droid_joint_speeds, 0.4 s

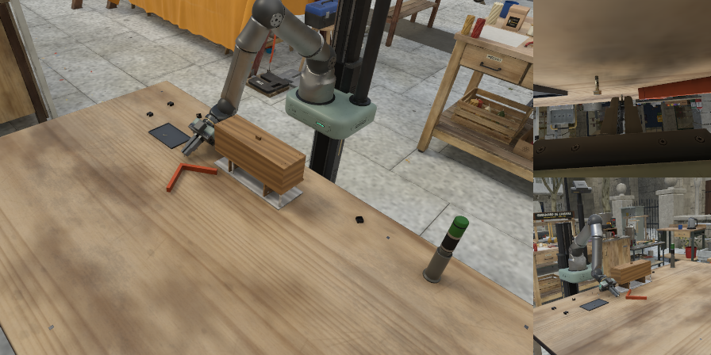R joints 0 48 -16 123 161 54 17, 631 -96 789, 88 1 -48, -1 100 0, 6. Torso joints 457. Base. Camera 1252 849 1620, -57 -51 -65, -70 71 6

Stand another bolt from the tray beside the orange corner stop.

[0.00, 0.02, 0.00, -0.01, 0.01, 0.01, 0.00, 0.97, 0.000, 0.000, 0.000, 0.000]
